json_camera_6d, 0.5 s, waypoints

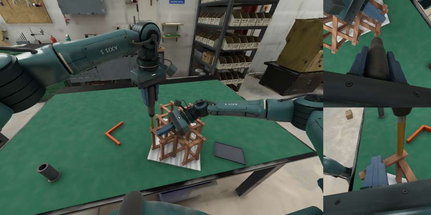R -8 111 514, -85 52 7, -30 -59 75, 0. L -41 -30 449, 0 78 62, -75 41 -52, 34. Base. Head -12 38. Camera 589, 0 -79 -61
{"right": {"position": [-0.008, 0.111, 0.514], "rotation": [-0.434, -0.618, -0.656, -0.301, -0.587, 0.752], "gripper": 0.000}, "left": {"position": [-0.041, -0.030, 0.449], "rotation": [0.660, 0.466, -0.590, -0.752, 0.411, -0.516], "gripper": 0.034}, "base": [0.000, 0.000, 0.000], "head": [-0.201, 0.662]}

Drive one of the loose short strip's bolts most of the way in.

{"right": {"position": [-0.007, 0.117, 0.519], "rotation": [-0.449, -0.613, -0.650, -0.302, -0.581, 0.756], "gripper": 0.000}, "left": {"position": [-0.041, -0.027, 0.452], "rotation": [0.660, 0.462, -0.593, -0.752, 0.410, -0.517], "gripper": 0.000}, "base": [0.000, 0.000, 0.000], "head": [-0.200, 0.662]}
